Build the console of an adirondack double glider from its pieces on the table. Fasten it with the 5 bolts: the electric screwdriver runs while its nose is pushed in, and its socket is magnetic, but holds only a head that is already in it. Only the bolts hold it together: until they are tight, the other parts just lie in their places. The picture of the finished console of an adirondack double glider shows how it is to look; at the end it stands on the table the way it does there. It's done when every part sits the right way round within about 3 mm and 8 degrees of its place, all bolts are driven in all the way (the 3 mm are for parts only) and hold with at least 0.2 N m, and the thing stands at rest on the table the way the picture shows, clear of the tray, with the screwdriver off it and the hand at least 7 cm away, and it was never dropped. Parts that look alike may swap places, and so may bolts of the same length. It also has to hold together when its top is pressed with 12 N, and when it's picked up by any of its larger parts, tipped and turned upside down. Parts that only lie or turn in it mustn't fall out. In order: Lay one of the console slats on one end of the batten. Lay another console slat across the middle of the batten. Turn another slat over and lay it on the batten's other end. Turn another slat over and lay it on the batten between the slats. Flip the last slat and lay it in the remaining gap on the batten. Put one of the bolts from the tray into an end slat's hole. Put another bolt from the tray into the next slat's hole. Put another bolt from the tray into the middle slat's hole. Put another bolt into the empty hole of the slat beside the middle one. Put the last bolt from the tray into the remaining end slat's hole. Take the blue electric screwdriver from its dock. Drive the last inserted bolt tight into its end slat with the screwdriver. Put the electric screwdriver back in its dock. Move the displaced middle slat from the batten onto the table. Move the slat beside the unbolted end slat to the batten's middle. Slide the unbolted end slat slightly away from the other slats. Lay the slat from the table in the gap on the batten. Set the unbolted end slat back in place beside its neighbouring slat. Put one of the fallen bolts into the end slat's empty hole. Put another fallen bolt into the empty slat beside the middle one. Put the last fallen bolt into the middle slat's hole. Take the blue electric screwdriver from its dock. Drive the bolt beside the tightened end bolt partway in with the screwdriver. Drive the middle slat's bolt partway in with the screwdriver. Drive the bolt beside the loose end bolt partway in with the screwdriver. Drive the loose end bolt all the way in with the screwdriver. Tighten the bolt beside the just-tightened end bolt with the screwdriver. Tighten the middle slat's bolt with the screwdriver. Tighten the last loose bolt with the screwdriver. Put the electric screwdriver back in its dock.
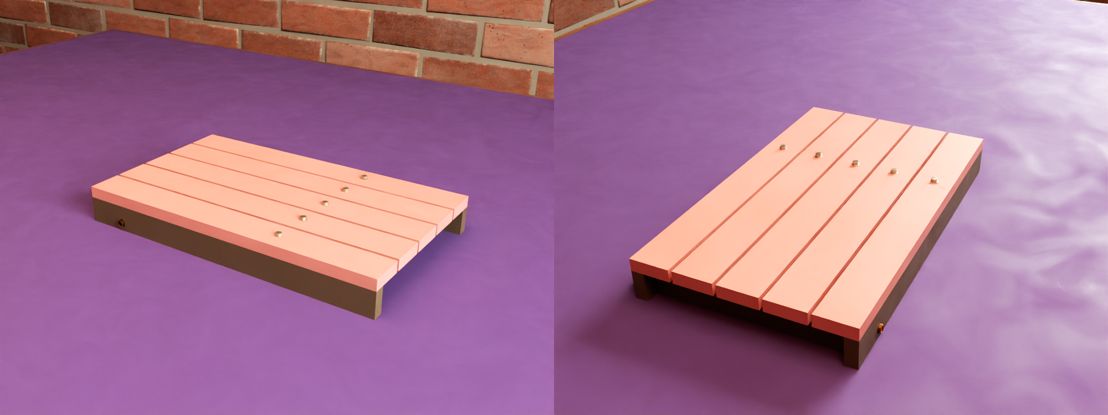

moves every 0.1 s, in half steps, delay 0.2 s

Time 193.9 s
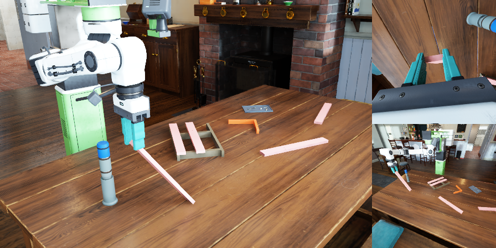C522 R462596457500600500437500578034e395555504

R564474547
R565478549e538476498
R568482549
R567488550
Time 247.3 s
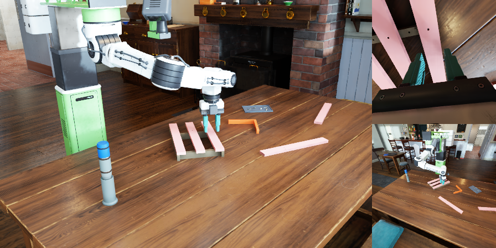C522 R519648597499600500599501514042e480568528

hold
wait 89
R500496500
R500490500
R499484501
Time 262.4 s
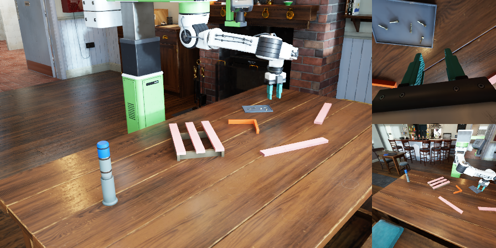C522 R606642687499600500595501531042e579564611

R517488444500524500500
R521484425500532500500
R524484411500536500500
R526486406500540500500
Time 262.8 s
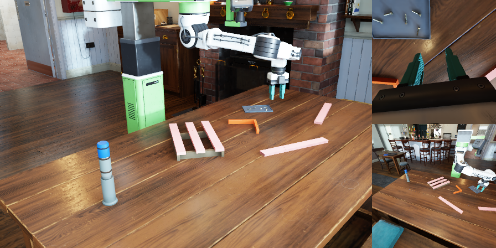C522 R608640679499600500598501519047e575563607

R526490406500542500500
R527492408500542500500
R527492408500540500500
R527492408500540500500
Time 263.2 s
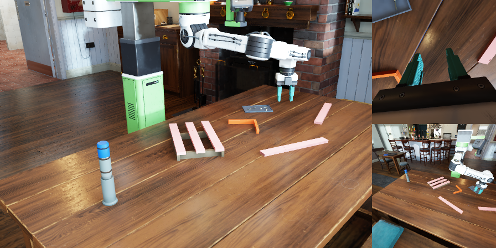C522 R614637660499600501600501491047e565560597

R525496405499542499500
R525500405497542500500
R526504404499540501500
R529506404500540500500
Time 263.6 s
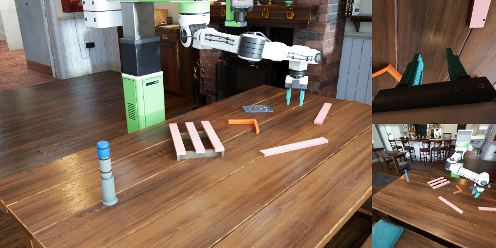C522 R620636640500600501592501461047e556560590

R526508404499540499500
R528512405499540499500
R529516407500542500500
R527518408500542500500
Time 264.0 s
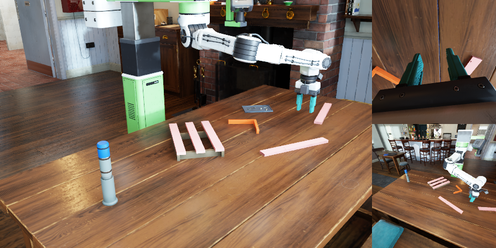C522 R626637619499600501576501435047e552561588

R526516409499540499500
R523522418499536499500
R521530430499530499500
R517534450499522499500
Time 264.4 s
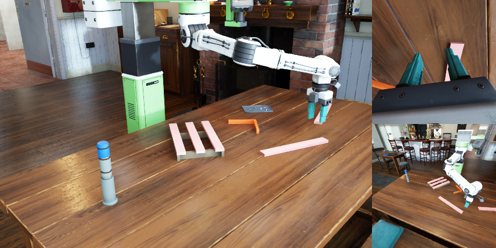C522 R632641599499600501553501415047e553564588

R512532468500514500500
R507526483
R503518494
R501510501
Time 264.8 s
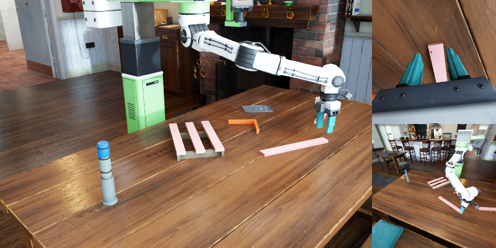C522 R636648588499600501537502407047e556569591

hold
hold
hold
hold
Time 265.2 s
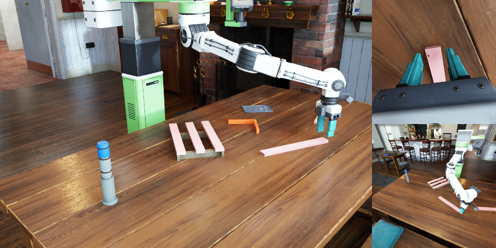C522 R636650587499600501536501407047e557571592

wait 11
R500504500
R501508501
R503518503
R506524503
R506528503
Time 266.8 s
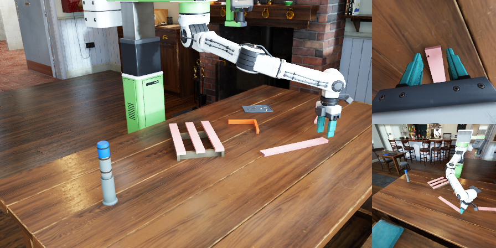C522 R636651587500600501537501407047e557571592

R506528503
R503522503
R501514501
hold
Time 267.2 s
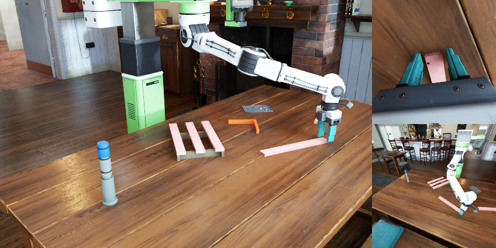C522 R638657588499600501537501407047e559575594

hold
R500500500499500499497
R500500500499500499509
hold
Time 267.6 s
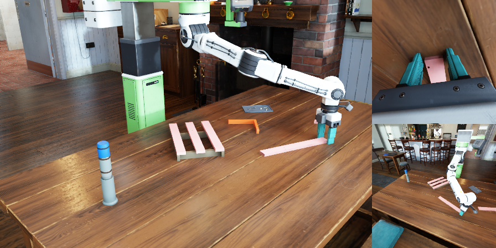C522 R638659588499600501536501407047e560576595

hold
hold
R497498500500500500497
R497498500500500500496
R500498500500500500509
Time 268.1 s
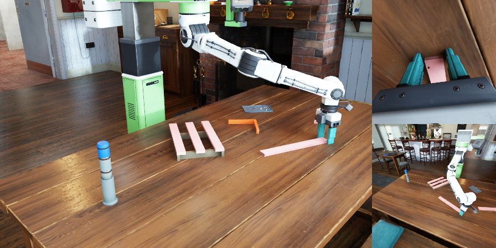C522 R638659588500600501537501407046e559576595

hold
R500500500500500500497
hold
hold
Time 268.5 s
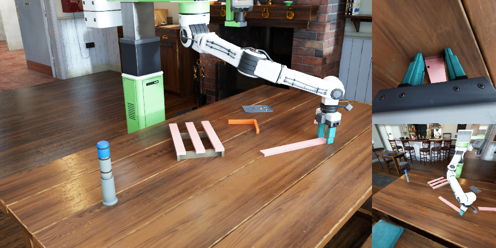C522 R638659588500600501537501407042e559576595

hold
R500500500500500500497
hold
R500498500500500500497
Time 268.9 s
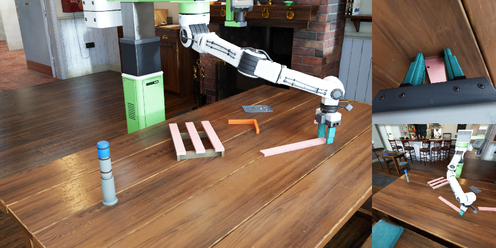C522 R638659588500600501537501407039e559576595

hold
hold
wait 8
R499490501
R497480500
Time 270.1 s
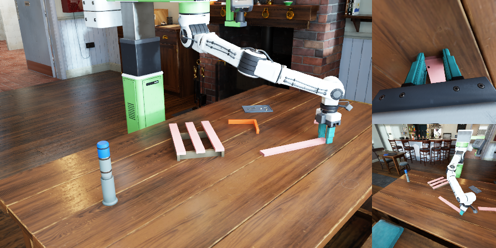C522 R638659588500600501536501407035e559576595

R496460498
R493444498
R489426497
R483416493
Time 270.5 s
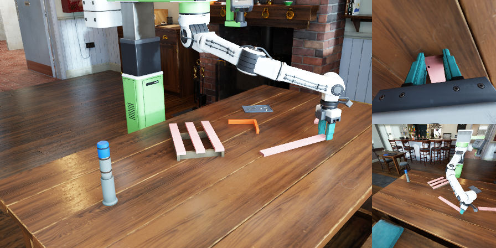C522 R637653588500600501536500407034e558573593

R476408492
R471404491
R465406488
R460410485
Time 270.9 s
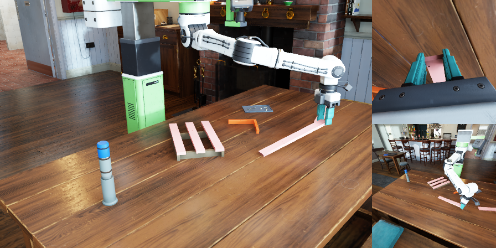C522 R633635586501600500537500407034e553563588

R454414482
R450418480e450460480
R445422477
R439426477
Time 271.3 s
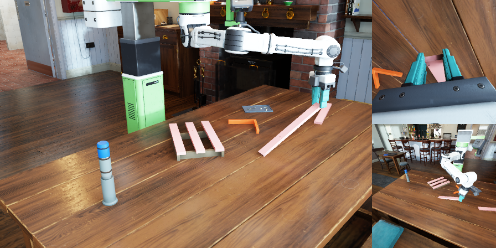C522 R624616583501600500537500407034e543551583

R433432477
R432438478
R426444475
R422450473
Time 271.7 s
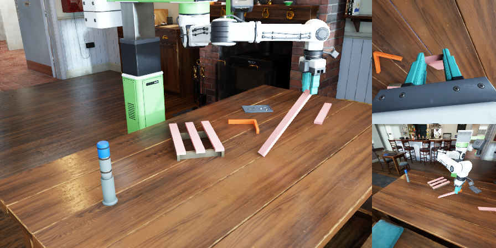C522 R611601578501600500537500407034e530543579

R422460471
R425468468
R424474469
R421480472
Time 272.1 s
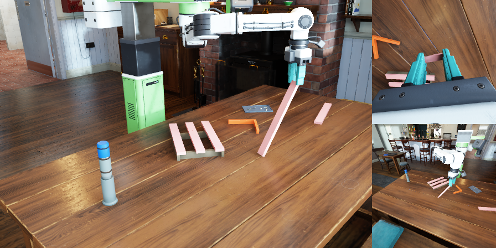C522 R595591571501600500537500407034e514537577

R419486470
R418492469
R417498467
R418504469
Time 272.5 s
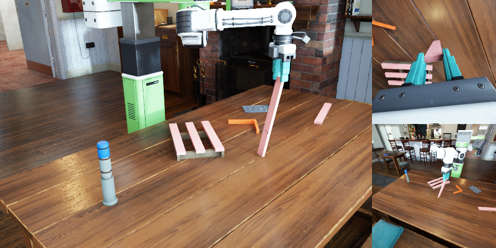C522 R578586565501600500537500407034e498534578

R420508468
R420512468
R418518469
R417522470
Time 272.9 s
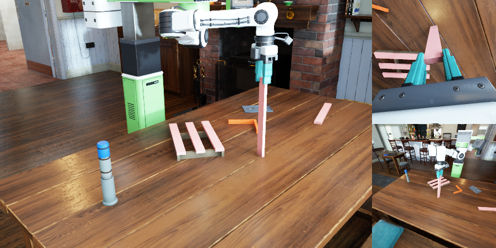C522 R561586558501600500537500407034e483534580

R414528470
R410530468
R410532466
R413534466
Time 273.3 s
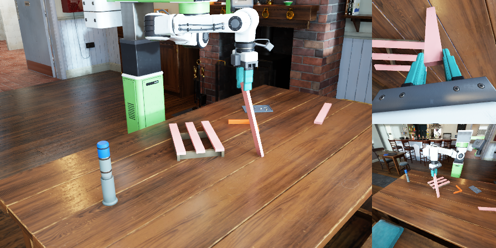C522 R543590551501600501537500407035e469537584

R417538467
R417544467
R418548469
R422552471500500503500
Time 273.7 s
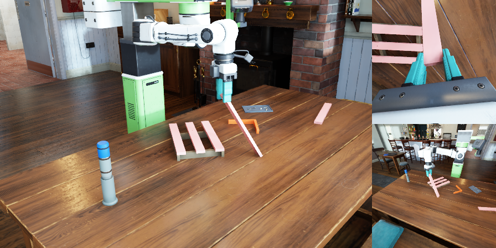C522 R524598544501600501537500407034e457542589

R426556472
R426562475
R432568475
R438576476
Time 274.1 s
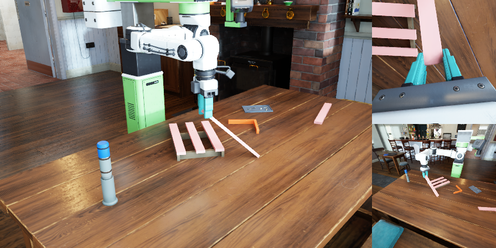C522 R508610537500600501537501407035e449549593

R445580477
R449584482
R457586485
R465586488
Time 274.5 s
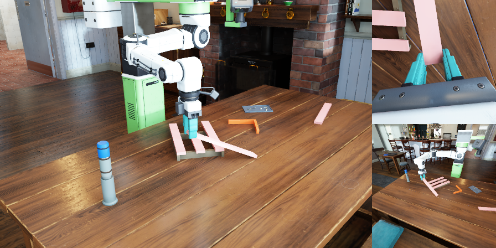C522 R495627532500600501537501407034e445558596

R474584492
R482582495
R490572495
R494562497
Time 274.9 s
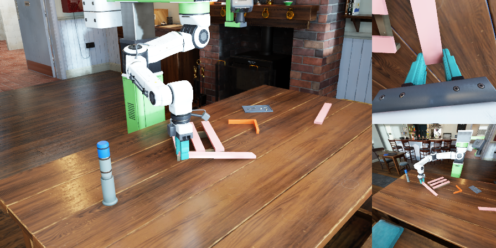C522 R488646530500600501537501407034e445568597

R496546498
R497532500499500499512
R499514499
hold
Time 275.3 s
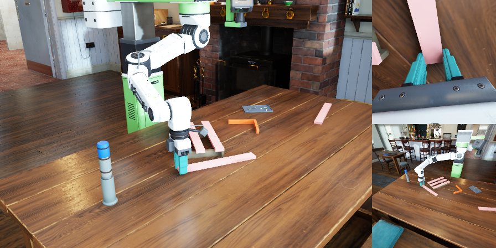C522 R487658529500600501537501407034e447576597

hold
hold
hold
hold
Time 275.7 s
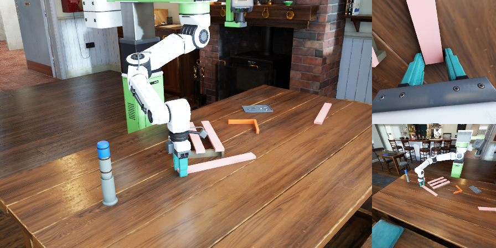C522 R487659529501600501537500407046e447577598

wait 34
R500496500
R500488500
R500472500
R499454501
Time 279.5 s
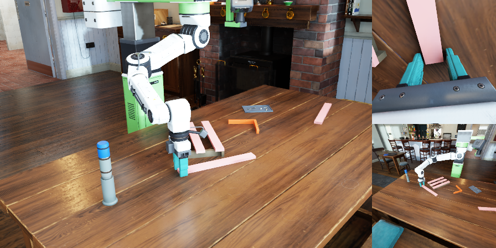C522 R487659529501600501537500407046e447577597

R499442499
R500440497e493474501
R501446499
R500462500
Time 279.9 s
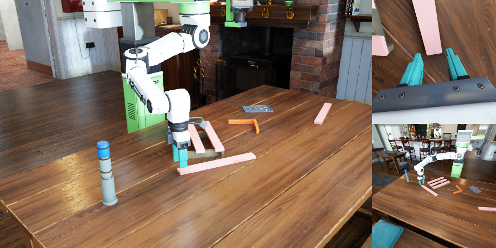C522 R486649529501600500537500407046e445572598

R500478500
hold
hold
hold
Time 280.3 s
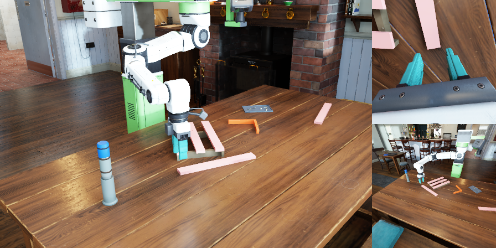C522 R487642529501600501537500407046e444568598

hold
R500498500
hold
B499502507
B497506521
B494510537
B492513550
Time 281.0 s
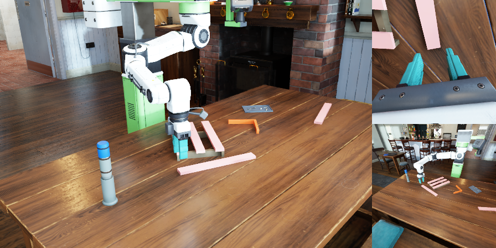C522 R488641529501600501537500407046e445568598

B491515559
B490516563
B490516562
B491515556
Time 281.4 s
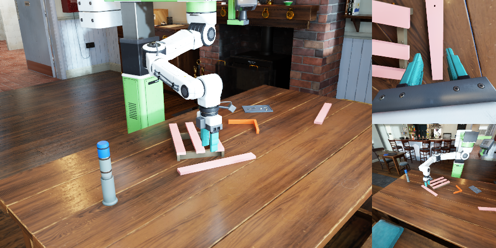C522 R518641544501600501551500414046e465568606

B493512545
B496508530
B498504514
hold
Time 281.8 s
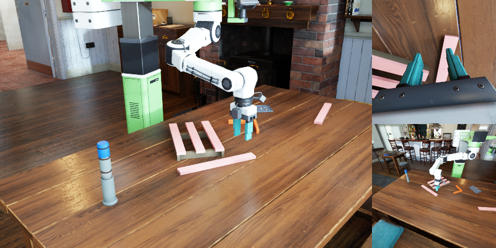C522 R549641566500600501564500423046e487568618

hold
hold
hold
hold
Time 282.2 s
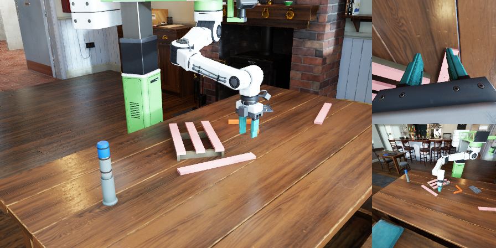C522 R553641569500600501566500425046e490567620

hold
hold
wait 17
R493500495500502500500
R484502488500506500500
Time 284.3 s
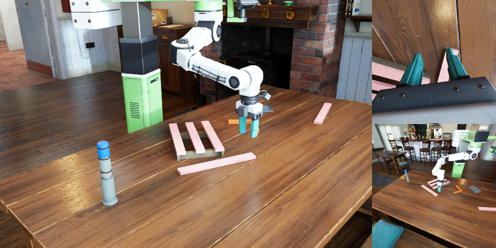C522 R553641569500600501566500425046e490568620

R469506474500510500500
R455510462500514500500
R442514450500518500500
R432518440500522500500
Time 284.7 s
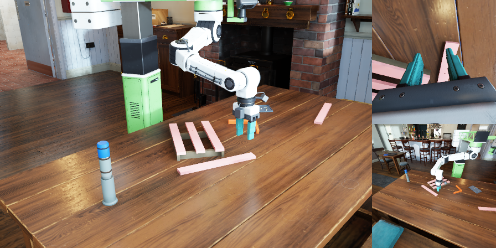C522 R549642565500600501562500421046e489568620

R427520437500524500500
R428518438499524501500
R435514446499522501500
R446512455499518501500
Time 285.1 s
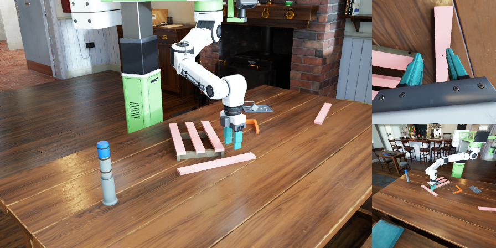C522 R534646552501600501548501412046e490571620

R463510468499512501500
R477508480500508500500
R488504489
hold
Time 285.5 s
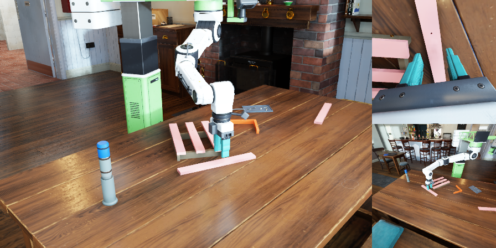C522 R524649544500600501538501407046e494573619

hold
R500498500
hold
hold
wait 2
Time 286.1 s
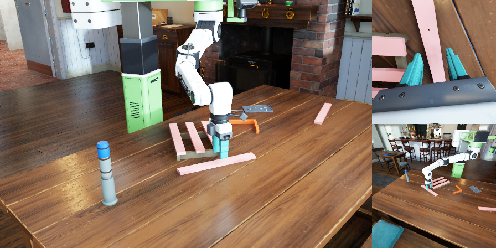C522 R523649543500600501537501407046e496573618

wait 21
R497502500
R496508498
R493516498
R492524500
R492526500
R494526500
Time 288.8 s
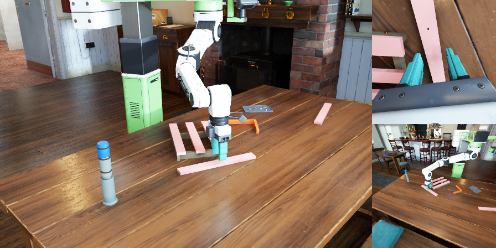C522 R522652543500600501537501407046e496574618

R497520500
R499512499
hold
R500502500
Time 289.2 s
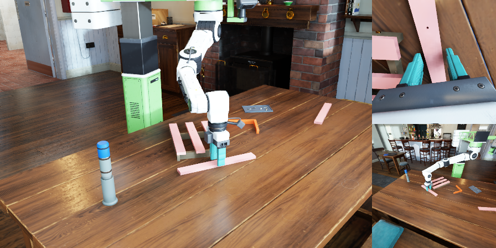C522 R521657542500600501537501407046e498577619

R499500501499500501460
R499500501500500500460
R500498500500500500460
hold
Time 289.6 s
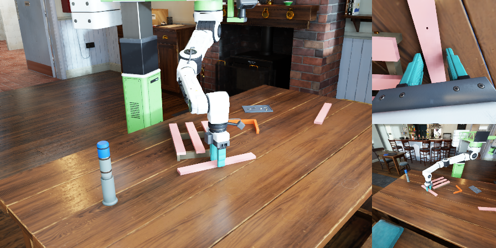C522 R521657542500600501537501407046e498578619

hold
R500500500500500500460
hold
hold
